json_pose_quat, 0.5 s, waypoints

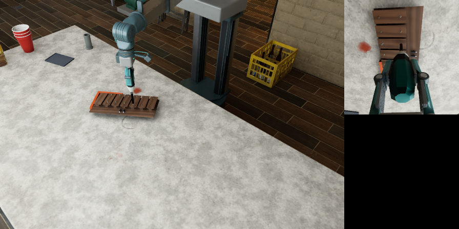R 849 258 182, 1 1 -100, 80 60 2, 33. Base. Camera 1465 1122 936, -52 -51 -68, -70 72 0
{"arm": {"position": [0.849, 0.258, 0.182], "rotation": [0.002, 0.447, 0.894, 0.008], "gripper": 0.033}, "base": [0.000, 0.000, 0.000]}

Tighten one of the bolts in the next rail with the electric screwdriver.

{"arm": {"position": [0.849, 0.258, 0.184], "gripper": 0.015}}
